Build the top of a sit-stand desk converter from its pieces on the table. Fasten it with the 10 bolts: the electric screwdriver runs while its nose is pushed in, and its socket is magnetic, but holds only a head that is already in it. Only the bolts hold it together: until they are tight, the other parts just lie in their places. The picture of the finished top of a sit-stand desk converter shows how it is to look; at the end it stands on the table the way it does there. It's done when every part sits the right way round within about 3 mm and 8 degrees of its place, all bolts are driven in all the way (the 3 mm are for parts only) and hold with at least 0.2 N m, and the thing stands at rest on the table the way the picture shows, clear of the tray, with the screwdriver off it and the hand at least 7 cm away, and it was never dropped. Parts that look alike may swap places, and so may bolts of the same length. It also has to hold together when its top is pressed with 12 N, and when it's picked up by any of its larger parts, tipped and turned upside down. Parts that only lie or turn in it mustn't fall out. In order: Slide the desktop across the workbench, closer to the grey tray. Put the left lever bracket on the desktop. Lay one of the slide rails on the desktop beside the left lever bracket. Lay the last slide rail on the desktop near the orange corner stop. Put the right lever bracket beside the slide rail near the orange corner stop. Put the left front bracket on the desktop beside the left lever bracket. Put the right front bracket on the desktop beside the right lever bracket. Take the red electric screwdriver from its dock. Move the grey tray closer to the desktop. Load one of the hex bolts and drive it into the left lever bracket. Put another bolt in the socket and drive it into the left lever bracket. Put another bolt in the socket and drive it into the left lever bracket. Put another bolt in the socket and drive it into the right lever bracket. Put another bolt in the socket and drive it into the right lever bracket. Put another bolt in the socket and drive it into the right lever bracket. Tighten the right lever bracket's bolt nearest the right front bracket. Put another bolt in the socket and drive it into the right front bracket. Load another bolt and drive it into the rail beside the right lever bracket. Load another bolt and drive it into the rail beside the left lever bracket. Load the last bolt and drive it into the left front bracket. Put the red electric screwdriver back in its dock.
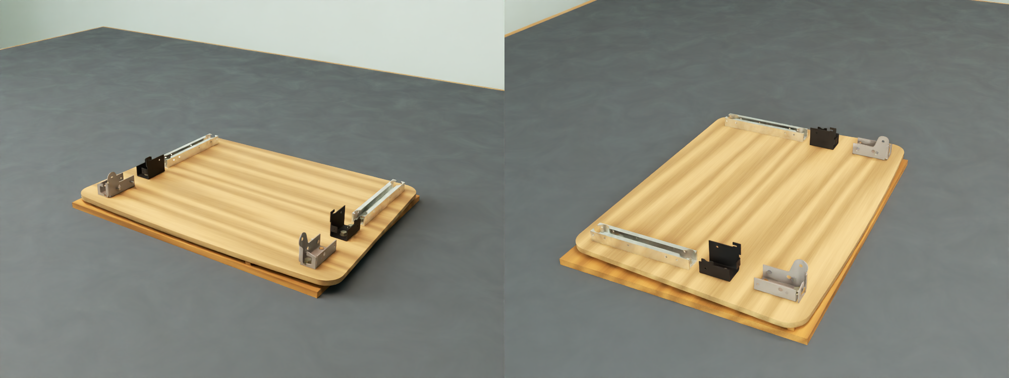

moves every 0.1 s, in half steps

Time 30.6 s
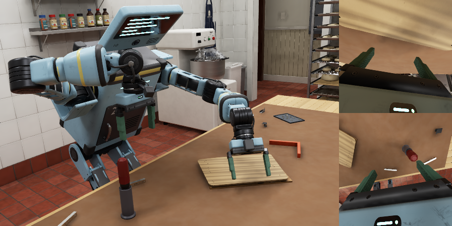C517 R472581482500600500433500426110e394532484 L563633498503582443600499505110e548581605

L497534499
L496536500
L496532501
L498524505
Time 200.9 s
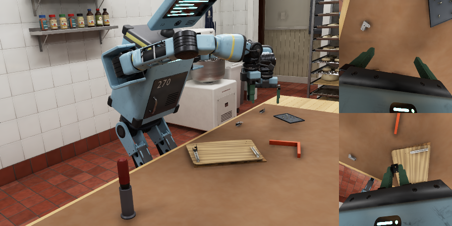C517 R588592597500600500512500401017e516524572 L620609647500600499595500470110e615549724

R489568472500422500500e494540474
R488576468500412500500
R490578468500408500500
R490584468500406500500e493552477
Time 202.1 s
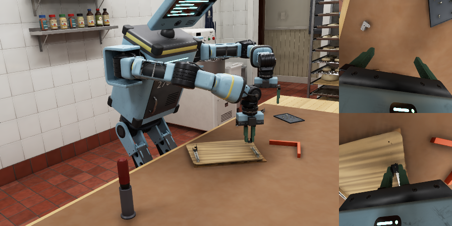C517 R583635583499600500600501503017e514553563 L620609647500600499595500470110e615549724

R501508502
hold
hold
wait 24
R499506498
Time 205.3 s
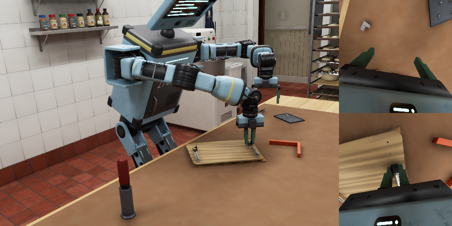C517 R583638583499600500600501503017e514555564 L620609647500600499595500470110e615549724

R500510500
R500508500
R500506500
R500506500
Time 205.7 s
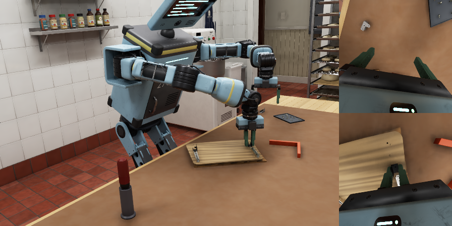C517 R583640583499600500600501503017e514556564 L620609647500600499595500470110e615549724

R500506500e501496502
R500506500
R500506500
R500500500
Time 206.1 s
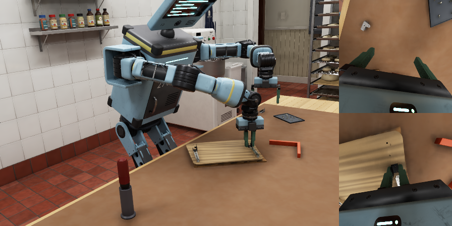C517 R583640583500600500600500503017e515556565 L619609647500600499595500470110e615549724

hold
hold
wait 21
R500498500
R500496500
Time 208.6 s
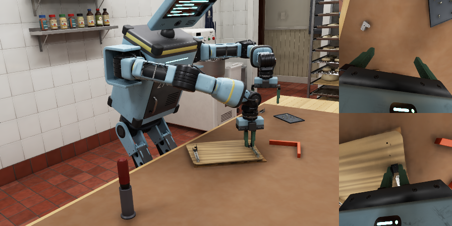C517 R583640583499600500600501503017e515556564 L620609647500600499595500470110e615549724

R499496498
hold
R500500500
hold
hold
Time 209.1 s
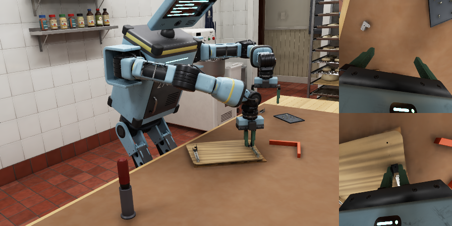C517 R583640583499600500600501503017e514555564 L620609647500600499595500470110e615549724

R497502499500498500500
R497504499
R497504499
R500504500
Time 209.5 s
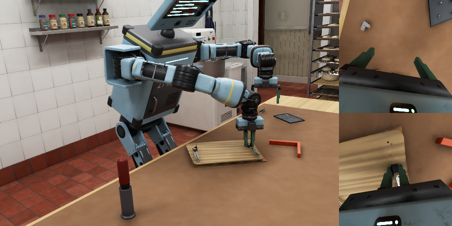C517 R583640583500600500600500504017e514556564 L620609647500600499595500470110e615549724

R500506500
R500500500
hold
hold
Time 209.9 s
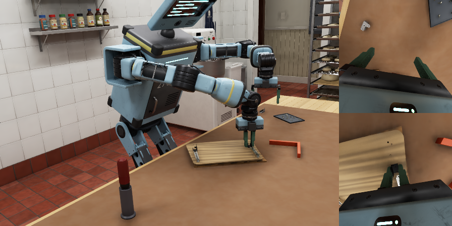C517 R583640583499600500600501504017e514556564 L620609647500600499595500470110e615549724

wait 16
R500500500500500500515
R500500500500500500510
hold
hold
hold
hold
hold
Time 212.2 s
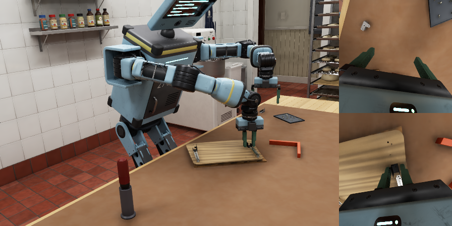C517 R583640583499600500600500504027e514556564 L620609647500600499595500470110e615549724

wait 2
R500496500
R500492500
R500486500
R500484500
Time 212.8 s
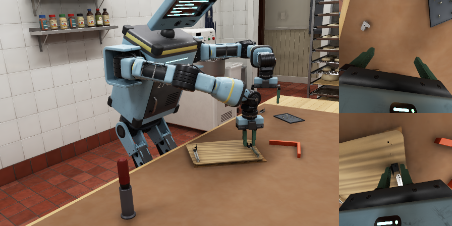C517 R583639583500600500600500504027e514555564 L620609647500600499595500470110e615549724

R500482500
R500482500
R500486500
R500494500
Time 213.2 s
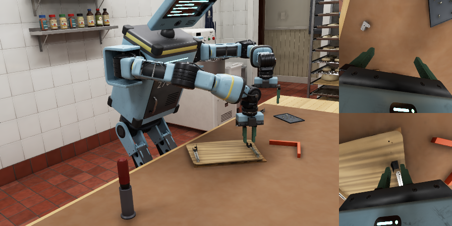C517 R583635583500600500600500504027e514553563 L620609647500600499595500470110e615549724

hold
R500500500
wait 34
L501502504
L503504514
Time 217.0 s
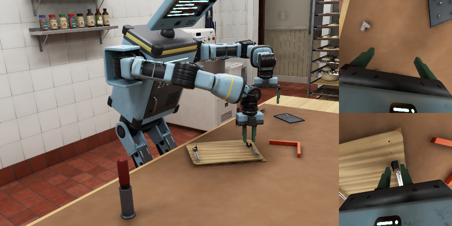C517 R583635583499600500600501504027e514553563 L620610648500600499595500470110e615549725

L506508532
L511512551
L515516567
L519520583
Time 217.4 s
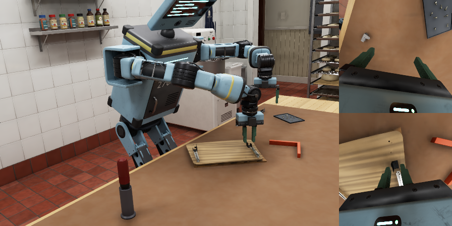C517 R583635583500600500600500504027e513553563 L622612658500600499595500470110e612550734

L519522589
L520522591
L520522591
L519522589
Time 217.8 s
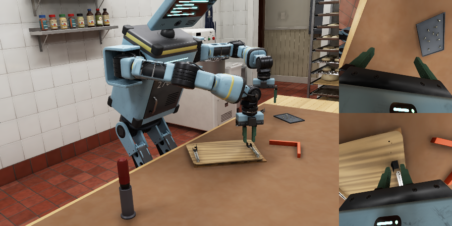C517 R583635583500600500600500504027e513553563 L626617678500600499595500470110e605550752

L521522588
L524520589
L526518589
L523520588
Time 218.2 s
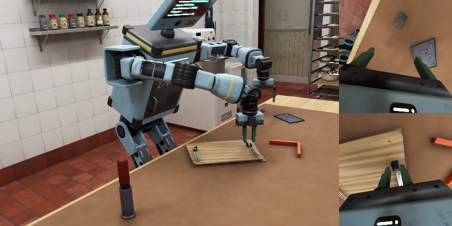C517 R583635583500600500600500504027e513553563 L632622700500600499595500470110e596549764

L523518581
L519516572
L513512557
L506508538
